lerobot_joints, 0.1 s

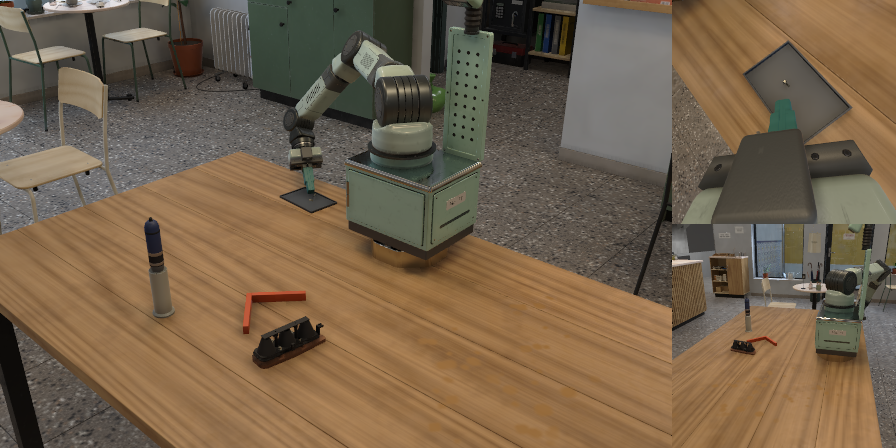R joints 128 81 34 76 -21 77 -148, -72 -422 21, 41 61 -68, 83 -56 0, 0. Camera 1294 986 883, -65 -62 -45, -69 73 -1
{"j1.pos": 127.6, "j2.pos": 81.3, "j3.pos": 34.0, "j4.pos": 75.8, "j5.pos": -21.1, "j6.pos": 77.2, "j7.pos": -147.7, "grip.pos": 0}

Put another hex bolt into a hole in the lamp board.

{"j1.pos": 127.6, "j2.pos": 81.3, "j3.pos": 34.0, "j4.pos": 75.8, "j5.pos": -21.1, "j6.pos": 77.1, "j7.pos": -147.7, "grip.pos": 16}
